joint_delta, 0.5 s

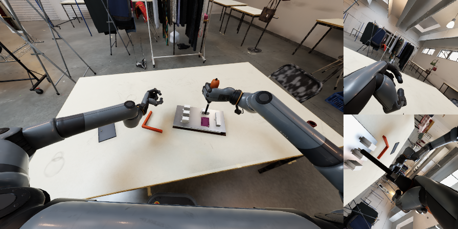R joints 12 63 -13 121 120 -25 -141, 600 -146 254, 93 36 -4, -36 93 -3, 0, tips 38 58 105, 24 37 69, 6 36 69, -13 33 63. L joints 41 64 -60 113 152 30 -10, 626 78 154, 45 -84 -29, -89 -40 -20, 4, tips 17 -32 108, 25 -60 109, 6 -44 75, -13 -40 66. Torso joints 610. Base. Camera 127 2 600, 64 2 -77, 4 -100 0

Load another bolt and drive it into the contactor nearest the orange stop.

R389561572491485622523500t499502499i499509486m503509489r501511491 L578597452371352113401499t500499500i500500500m500500499r500500500 B500500500
